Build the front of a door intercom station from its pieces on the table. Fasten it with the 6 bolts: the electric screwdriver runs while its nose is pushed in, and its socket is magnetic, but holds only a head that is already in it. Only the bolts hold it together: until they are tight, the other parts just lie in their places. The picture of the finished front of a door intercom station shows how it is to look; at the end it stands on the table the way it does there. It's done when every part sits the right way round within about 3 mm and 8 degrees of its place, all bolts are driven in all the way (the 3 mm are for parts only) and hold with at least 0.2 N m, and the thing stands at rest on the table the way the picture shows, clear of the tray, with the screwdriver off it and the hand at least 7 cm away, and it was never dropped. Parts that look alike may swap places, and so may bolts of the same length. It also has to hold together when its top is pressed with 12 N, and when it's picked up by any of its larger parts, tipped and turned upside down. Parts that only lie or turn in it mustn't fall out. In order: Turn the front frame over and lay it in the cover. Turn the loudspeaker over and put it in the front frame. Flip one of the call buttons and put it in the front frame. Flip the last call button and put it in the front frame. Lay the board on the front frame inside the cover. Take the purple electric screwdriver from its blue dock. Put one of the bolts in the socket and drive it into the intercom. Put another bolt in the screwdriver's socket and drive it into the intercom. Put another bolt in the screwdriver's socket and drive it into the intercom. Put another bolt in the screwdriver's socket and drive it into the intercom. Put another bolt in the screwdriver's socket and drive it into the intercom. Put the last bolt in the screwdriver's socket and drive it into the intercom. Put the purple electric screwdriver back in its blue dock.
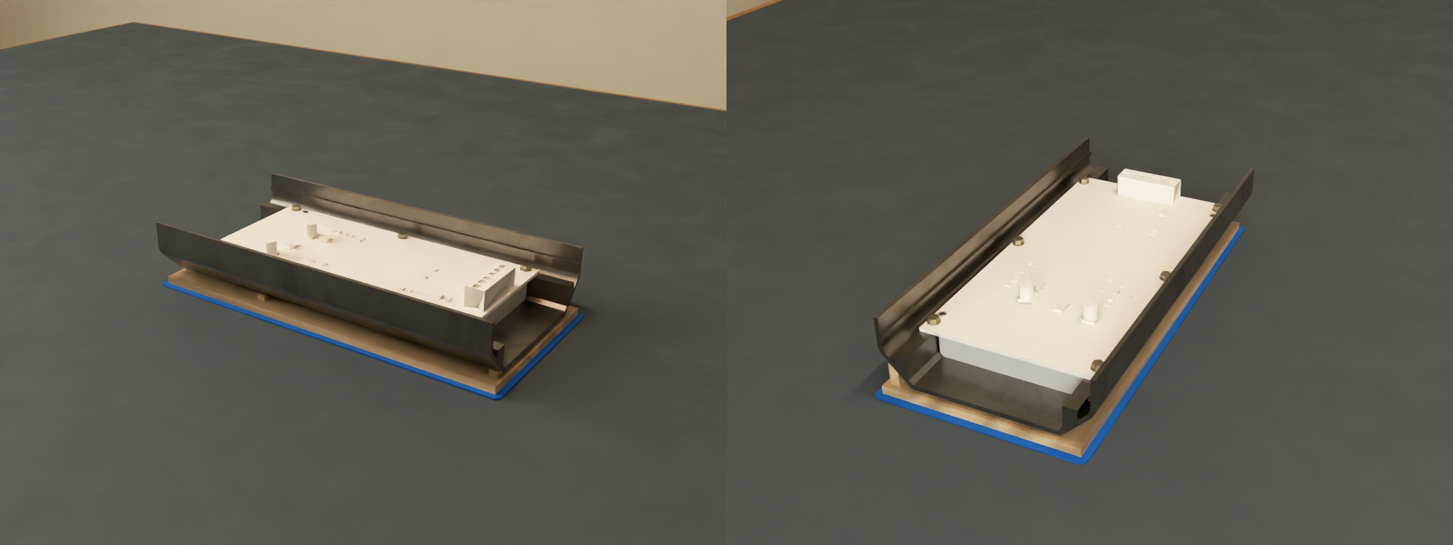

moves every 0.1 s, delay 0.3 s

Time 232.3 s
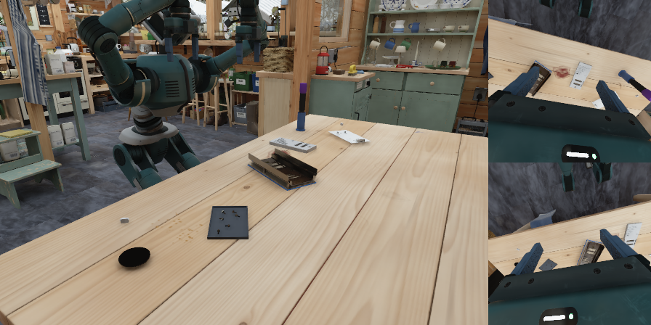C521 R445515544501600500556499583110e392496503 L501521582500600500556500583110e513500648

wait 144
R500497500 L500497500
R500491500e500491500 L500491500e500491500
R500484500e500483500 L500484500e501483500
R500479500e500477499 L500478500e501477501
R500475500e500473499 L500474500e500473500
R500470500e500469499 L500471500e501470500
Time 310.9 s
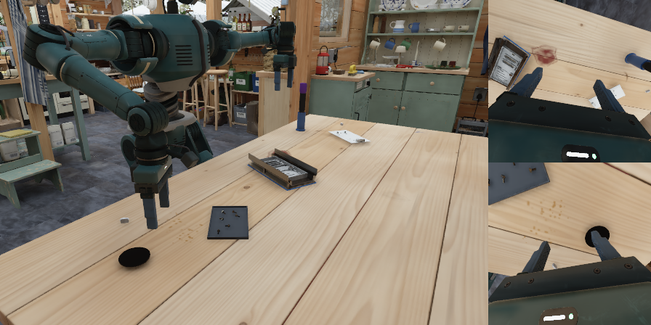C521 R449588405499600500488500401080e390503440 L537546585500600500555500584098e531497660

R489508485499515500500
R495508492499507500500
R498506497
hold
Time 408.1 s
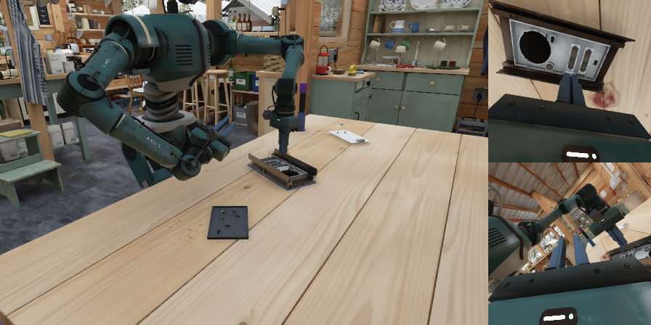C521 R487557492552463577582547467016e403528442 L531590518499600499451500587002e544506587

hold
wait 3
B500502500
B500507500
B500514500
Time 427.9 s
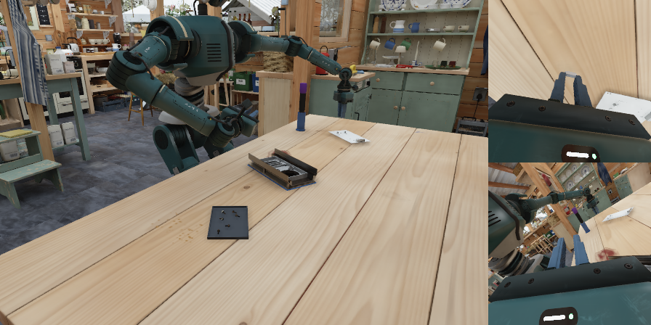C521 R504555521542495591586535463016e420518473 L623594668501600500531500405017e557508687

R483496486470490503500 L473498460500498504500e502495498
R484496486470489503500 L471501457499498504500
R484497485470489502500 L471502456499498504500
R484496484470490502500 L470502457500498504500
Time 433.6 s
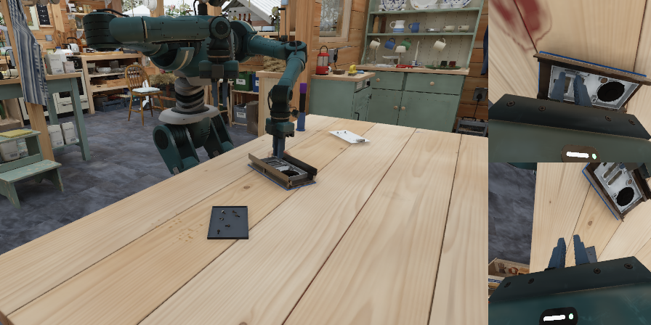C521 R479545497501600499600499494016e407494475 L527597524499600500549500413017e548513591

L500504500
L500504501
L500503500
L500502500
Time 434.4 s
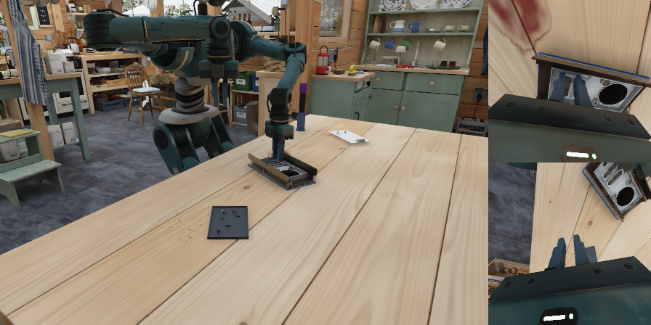C521 R479545497501600499600499494016e407494475 L527600525500600500549500413017e548514591

L500502500
L500500500
hold
hold
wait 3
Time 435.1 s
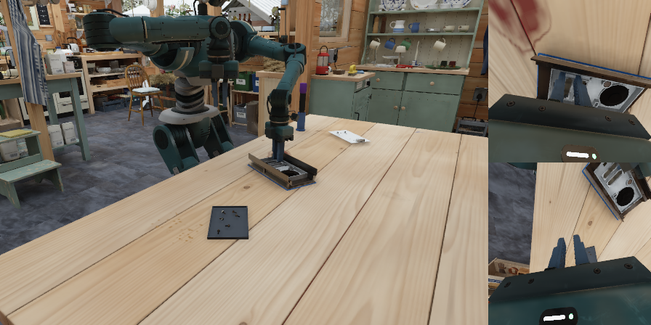C521 R479545497501600499600499494016e407494475 L527601525500600500549500413017e548515591

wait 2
L500501499
hold
L500501499
L501501499
L500501500
L500501500
L500502501
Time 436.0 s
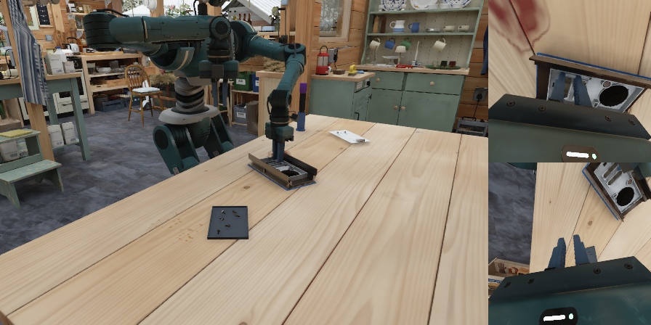C521 R479545497501600499600499494016e407494475 L527601524500600500549500413017e547515590

hold
L499502502
hold
L499502502
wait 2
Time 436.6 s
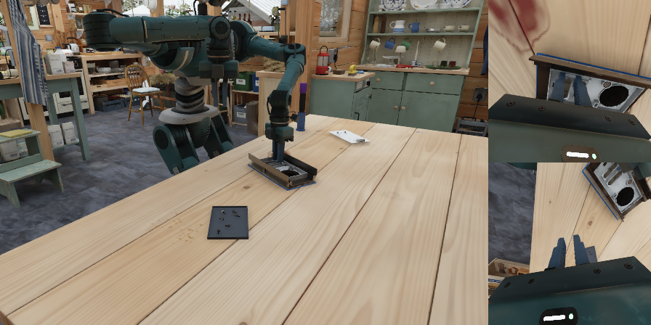C521 R479545497501600499600499494016e407494475 L527601524500600499549499413017e547515590

hold
L500501501
hold
hold
L500501500
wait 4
Le501511503
L500501500500500500514
L500501500500500500505
hold
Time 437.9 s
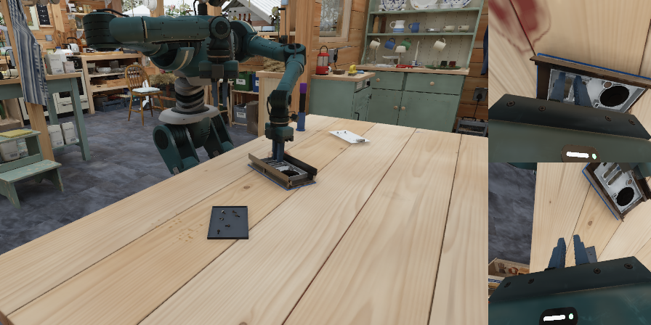C521 R479545497501600499600499494016e407494475 L527601525500600500549500413017e547515590

L501500499
L500498500
L500496500
L499496500
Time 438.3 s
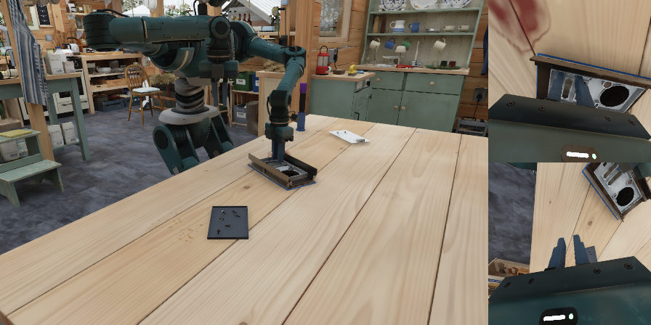C521 R479545497501600499600499494016e407494475 L527601525500600500549500413022e548518591

hold
hold
L501500500500500500484
hold
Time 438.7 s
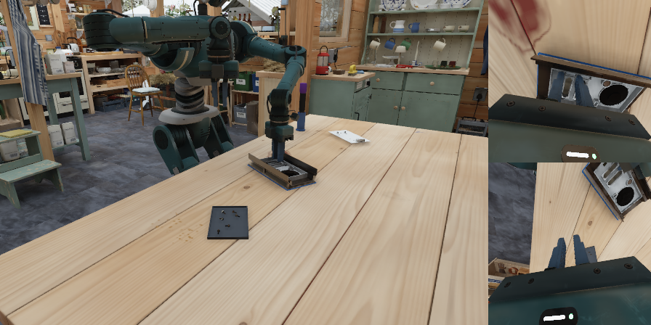C521 R479545497501600499600499494016e407494475 L527600525500600500549500413022e548517591

hold
hold
hold
hold
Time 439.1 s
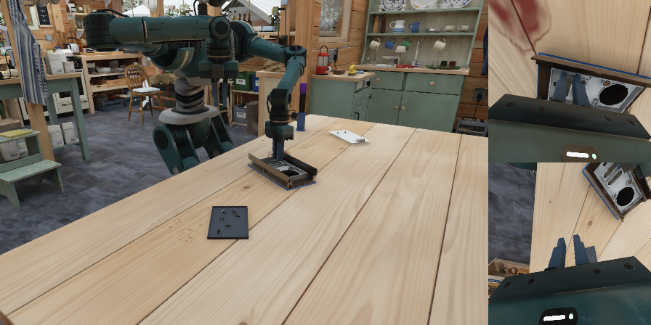C521 R479545497501600499600499494016e407494475 L527600525500600500549500413008e548517592

L500501500
L500502500
L500503500
L500503500
L500503500
hold
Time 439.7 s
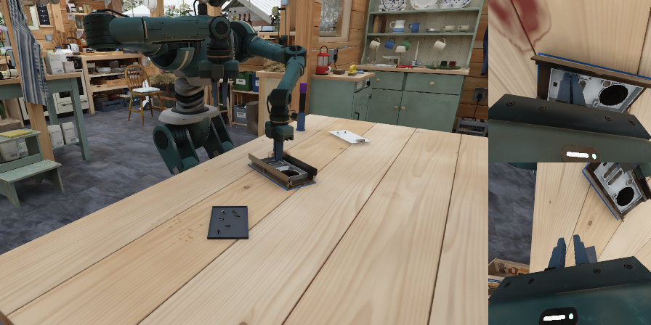C521 R479545497501600499600499494016e407494475 L527600525500600500549500413002e548517591

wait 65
L500499500
L500496500
L500488500
L500482500
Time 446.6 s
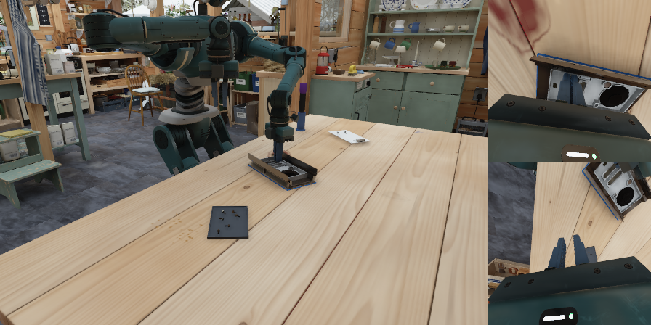C521 R479545497501600499600499494016e407494475 L527601525500600500549500413002e548518591

L503478502
L505476504
L512478509500501500500
L520483514500502500505
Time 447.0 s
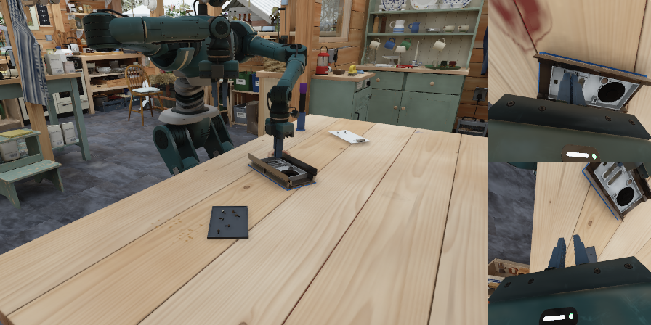C521 R479545497501600499600499494016e407494475 L527596525500600500549499413002e549515592

L529490520501502500500
L536494525501502500516
L539497527500503500500
L540497527500503500519
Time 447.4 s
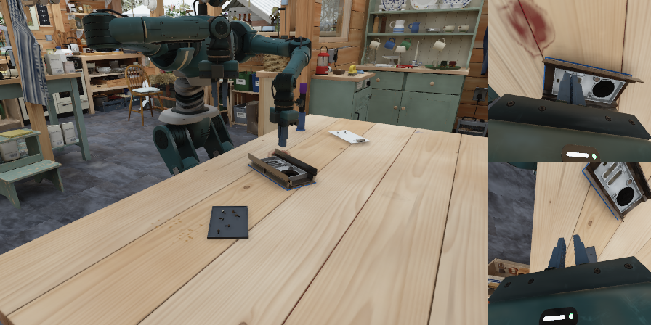C521 R479545497501600499600499494016e407494475 L532587528500600499547499412003e554509597

L540498529500503500500
L539499530500503500513
L539500529501503500500
L539499527501503500500
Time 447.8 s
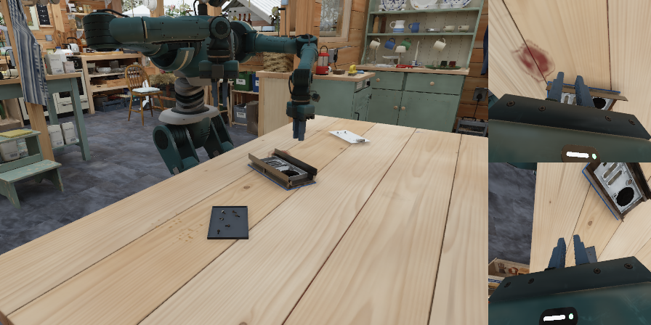C521 R479545497501600499600499494016e407494475 L549585540500600500544499410027e563506610

L540498527500503500500
L540497528500503500500
L540497528500503500500
L540497528500503500500e503496522
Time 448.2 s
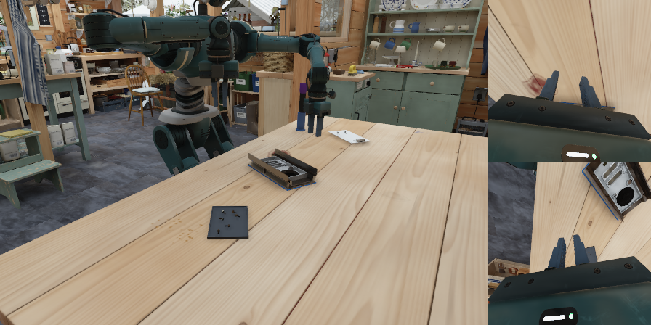C521 R479545497501600499600499494016e407494475 L566585553500600500540500408040e568506624

Re500499500 L540497529500503500500
L540498529500503499500e502498519
L540499529
L541496529500502500500
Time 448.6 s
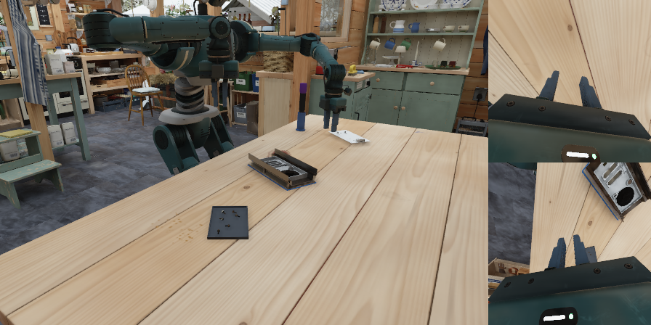C521 R479545497501600500600499494016e407493475 L584583565500600500535500406040e570505636

L539498529500503500500
L539498528500503500500
L536500525500503499500
L532504523500503499500
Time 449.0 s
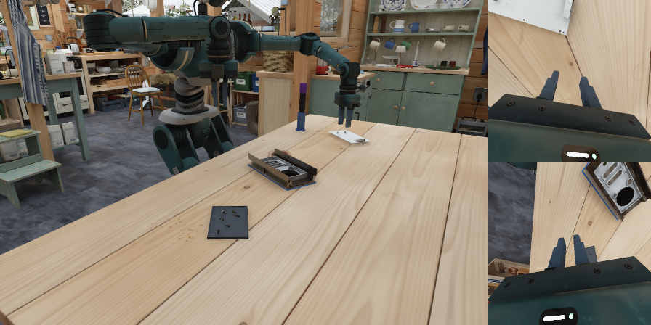C521 R479545497501600499600499494016e407494475 L602582578500600500532500405040e570505643

L525507518
L518508512501501500500
L509509506
L503508503
